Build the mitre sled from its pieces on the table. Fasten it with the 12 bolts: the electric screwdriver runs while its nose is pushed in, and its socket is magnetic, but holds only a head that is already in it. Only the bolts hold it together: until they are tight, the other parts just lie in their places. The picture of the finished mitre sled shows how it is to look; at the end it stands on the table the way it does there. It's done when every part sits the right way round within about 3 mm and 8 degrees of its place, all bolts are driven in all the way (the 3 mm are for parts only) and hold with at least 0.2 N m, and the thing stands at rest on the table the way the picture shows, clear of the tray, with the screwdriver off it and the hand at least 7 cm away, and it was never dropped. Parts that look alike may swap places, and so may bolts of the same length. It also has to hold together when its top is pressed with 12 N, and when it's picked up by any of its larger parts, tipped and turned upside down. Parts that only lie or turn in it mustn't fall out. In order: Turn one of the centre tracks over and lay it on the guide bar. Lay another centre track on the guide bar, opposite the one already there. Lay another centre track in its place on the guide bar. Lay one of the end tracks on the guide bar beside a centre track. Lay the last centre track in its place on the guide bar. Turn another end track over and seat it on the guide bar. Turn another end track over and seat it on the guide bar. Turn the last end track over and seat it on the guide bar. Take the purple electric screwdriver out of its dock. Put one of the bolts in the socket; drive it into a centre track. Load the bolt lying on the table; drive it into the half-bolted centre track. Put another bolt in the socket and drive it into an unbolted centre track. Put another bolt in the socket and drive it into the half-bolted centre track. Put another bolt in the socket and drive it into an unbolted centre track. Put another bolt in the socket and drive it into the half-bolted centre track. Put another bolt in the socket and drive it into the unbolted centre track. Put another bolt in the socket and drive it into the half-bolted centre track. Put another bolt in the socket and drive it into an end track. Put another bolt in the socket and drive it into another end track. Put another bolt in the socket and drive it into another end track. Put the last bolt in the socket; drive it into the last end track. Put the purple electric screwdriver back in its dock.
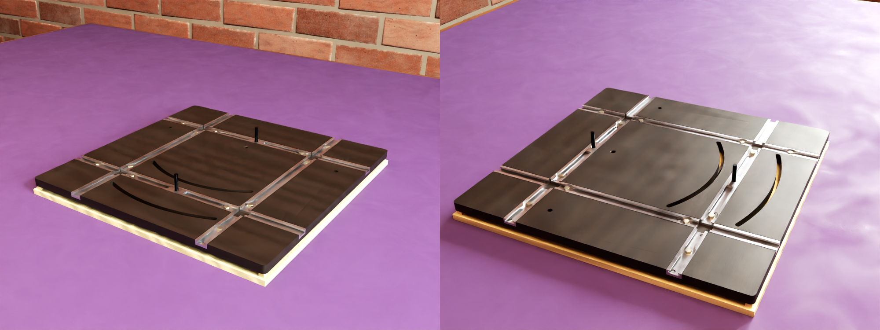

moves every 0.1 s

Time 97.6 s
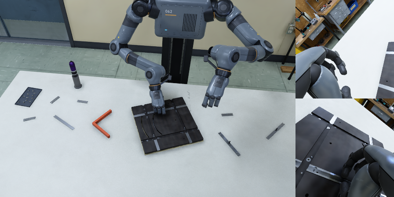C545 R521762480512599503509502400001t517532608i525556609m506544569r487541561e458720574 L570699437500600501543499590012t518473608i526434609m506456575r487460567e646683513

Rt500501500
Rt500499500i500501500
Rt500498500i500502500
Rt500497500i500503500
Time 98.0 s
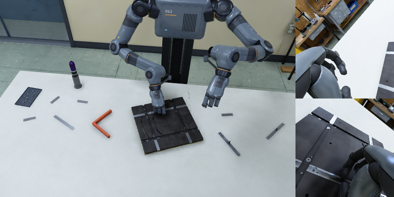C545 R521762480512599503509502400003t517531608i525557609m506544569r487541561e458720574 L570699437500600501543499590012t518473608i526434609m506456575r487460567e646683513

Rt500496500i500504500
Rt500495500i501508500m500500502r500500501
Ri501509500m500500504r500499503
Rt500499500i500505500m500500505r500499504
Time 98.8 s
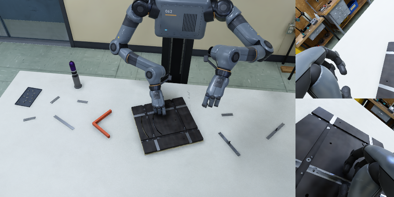C545 R521762480512599503509502400010t517528607i526565608m506544575r487540566e458720574 L570699437500600501543499590012t518473608i526434609m506456575r487460567e646683513

Rt500501500i500499500m500501500r500500501
Rm500500501r500500501
Ri500501501e521512514
hold
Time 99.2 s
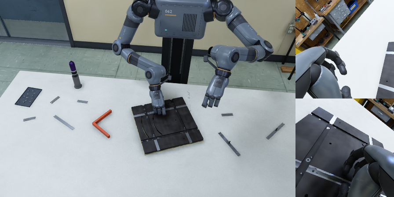C545 R522762480513599503509502400009t517529607i526564609m506544575r487540567e462722577 L570699437500600501543499590012t518473608i526434609m506456575r487460567e646683513

hold
hold
hold
hold
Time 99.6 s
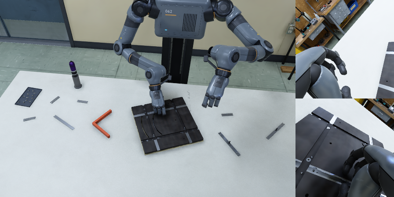C545 R521762480512599503509502400009t517529607i526564609m506544575r487540567e463723578 L570699437500600501543499590012t518473608i526434609m506456575r487460567e646683513

hold
Ri500501500
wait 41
R500499500 L502502500500501500500
R500497500 L505505499500502500500
R499494499 L510510497500505500500
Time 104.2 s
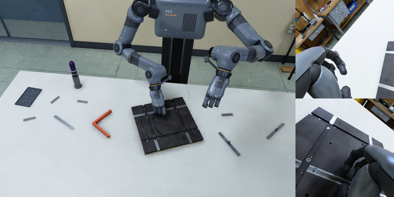C545 R521762480512599503509502400009t517528607i526565609m506544575r487540567e463723578 L571700437500600501544499590012t518473608i526434609m506456575r487460567e647683514

R498491498 L514515496500508500500
R494487497 L520521495500510500500
R487484495500501501500 L526527493500512500500
R480481490499501502500 L529532492500513500500
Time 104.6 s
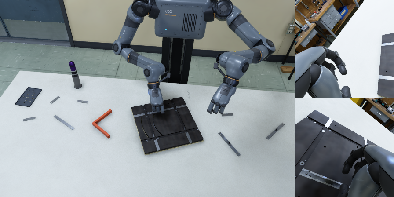C545 R518756479512599502508501400009t517528607i526565609m506544575r487540567e462722576 L579709434500600501557499582012t518473608i526434609m506456575r487460567e651685519

R473480486499501502500 L530535491500513500500
R467479483500501502500 L530537491500511500500
R464478481500501503500 L527539493500509500500
R463478481500501503500 L525540495500508500500
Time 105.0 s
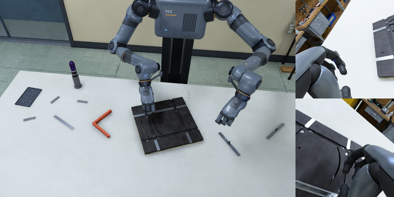C545 R504747472508600501507501400009t517528607i526565609m506544575r487540567e456718572 L592725431501600501571499571012t518473608i526434609m506456575r487460567e654687523

R462477482499502503500 L524541496500507500500
R462477482499502503500 L522540496500506500500
R463478482499501503500 L520539497500505500500
R465481483500501503500 L517538496499504500500
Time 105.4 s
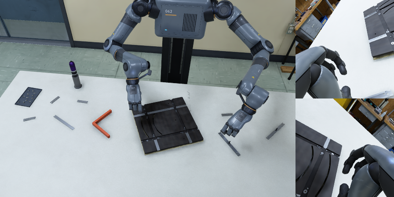C545 R488737464504600500504500400009t517528607i526565609m506544575r487540567e449713568 L602743429500600501577499563012t518473608i526434609m506456575r487460567e653691525

R470484487500502502500 L514536497499503500500
R478487491 L510531498500502500500
R486492494499500501500 L505523499
R493496497 L501515499
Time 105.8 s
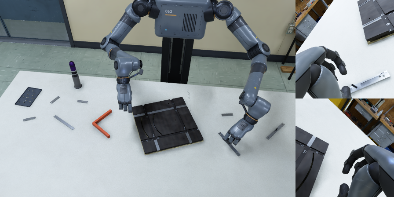C545 R477732459502600500503500400009t517528607i526565609m506544575r487540567e446710565 L606757428500600501579499561012t518473608i526434609m506456575r487460567e650695525

R498498499 L501509500
L500504500
L500502500
hold
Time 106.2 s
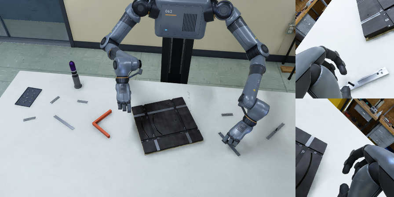C545 R477731459501600499503499400009t517528607i526565609m506544575r487540567e446709565 L606760428500600501579499561012t518473608i526434609m506456575r487460567e649696525

hold
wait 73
L500501500
L500503500
L499504500
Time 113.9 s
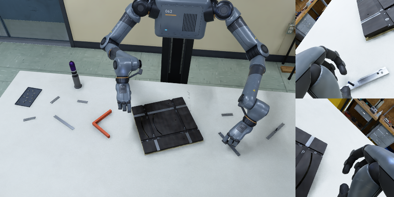C545 R477731459501600499503499400009t517528607i526565609m506544575r487540567e446710565 L606760428500600501579499561012t518473608i526434609m506456575r487460567e649696525

L499505500
L500505500
L500505500
L500506500499501500500
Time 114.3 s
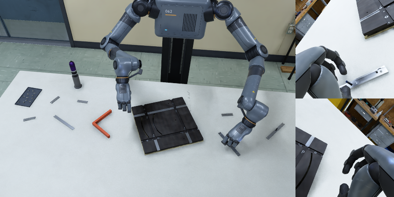C545 R477731459501600499503499400009t517528607i526565609m506544575r487540567e446710565 L606762427500600501579499561012t518473608i526434609m506456575r487460567e648697525

L500506500
L499506501500500500500
L499505501
L500505500
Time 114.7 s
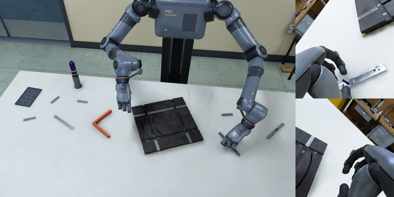C545 R477731459501600499503499400009t517528607i526565609m506544575r487540567e446710565 L606765428500600501580500561012t518473608i526434609m506456575r487460567e647698525

L500506500
L500506500
L501506501
L500505501
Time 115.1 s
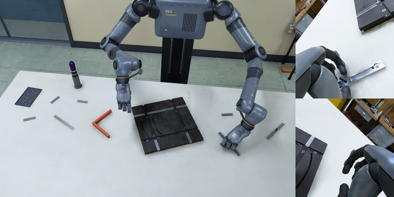C545 R477731459501600499503499400009t517528607i526565609m506544575r487540567e446710565 L606767428500600500580500561012t518473608i526434609m506456575r487460567e646698524

L500505501
L500500500
hold
L500500500
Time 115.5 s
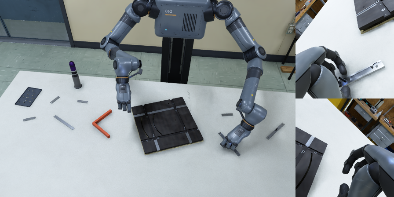C545 R477731459501600499503499400009t517528607i526565609m506544575r487540567e446710565 L606768428500600501580500561012t518473608i526434609m506456575r487460567e646699524

hold
Lt499500500
hold
Lt500496500i500505500
hold
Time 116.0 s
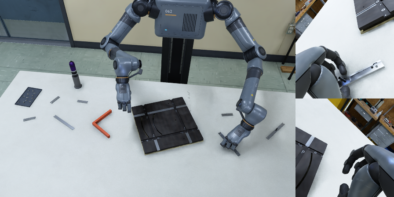C545 R477731459501600499503499400009t517528607i526565609m506544575r487540567e446710565 L606768428500600500580500561009t517472608i526436609m506456575r487460567e646699525

L499501500t500496500
Li500505500
Li500505500
Lt500499500
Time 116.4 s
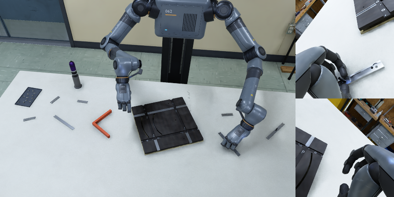C545 R477731459501600499503499400009t517528607i526565609m506544575r487540567e446709565 L606768428500600500580500561004t517469607i525442609m506456575r487460567e646699525

Lt500498500i499505500
Lt500499500i500499500
Li500501499m500500499r500500499
L501501500m500500498r500500498
Li500503499m500500497r500500497
Lt500499500
Lm500500498
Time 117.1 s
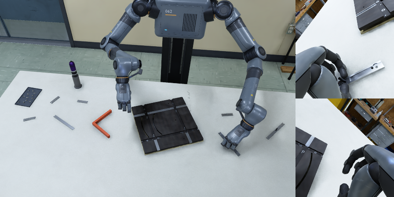C545 R477731459501600499503499400009t517528607i526565609m506544575r487540567e446710565 L606768428500600500580500561002t517468607i525443609m506456572r487460564e646699524

Lr500500499
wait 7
L500500500
L500497500
L500491500
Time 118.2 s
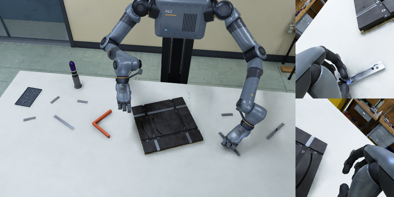C545 R477731459501600499503499400009t517528607i526565609m506544575r487540567e446710565 L606767428500600501580499561002t517468607i525444608m506456571r487460563e646698525

L500483500
L498476500t501498499
L495472501
L490472503500501500500
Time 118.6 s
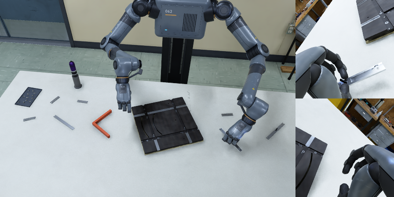C545 R477731459501600499503499400009t517528607i526565609m506544575r487540567e446710565 L605756428500600500580500560002t517468607i525444608m506456571r487460563e649696525

L482476504i500502500
L475482505500502500500
L468488507500502500500
L462493510501502500500t500498500
